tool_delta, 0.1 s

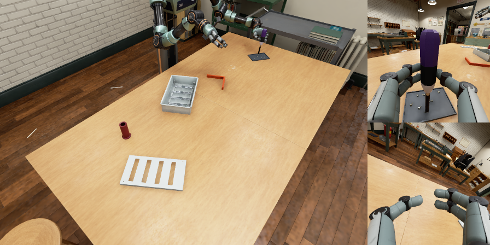R 205 513 1028, 62 36 -70, -51 -49 -70, 20, tips 0 -19 129, 12 18 131, -12 18 131. L 600 739 1600, 2 9 -100, -100 2 -1, 24, tips 0 21 146, 12 -21 146, -12 -21 146. Base. Camera 877, -1 72 69, 100 1 0

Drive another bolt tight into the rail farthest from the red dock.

R500500500500500500500t500501500i500500500m500500500 L496500500500500500485t500475489i500516495m500518493 B500500500
